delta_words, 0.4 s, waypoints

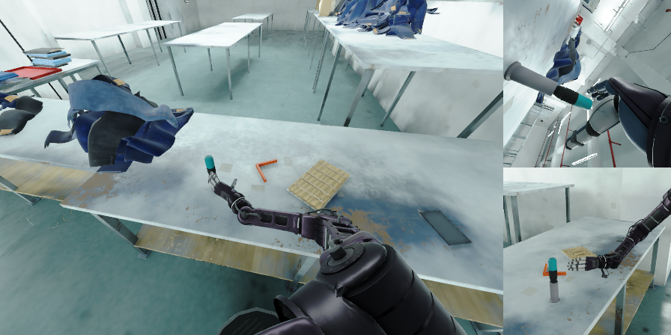R -117 537 477, -5 9 100, -97 -24 -3, 81, tips 12 -10 103, 18 89 104, 4 90 105, -10 90 102, -23 87 86. Base. Head -34 44. Camera 694, 0 70 71, 100 0 0

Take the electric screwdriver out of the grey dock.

R left 50 up 8 near 10 tipaway 7 ccw 12 tipright 13t501500500i500501500m500500500r500500500l500501499 B500500500
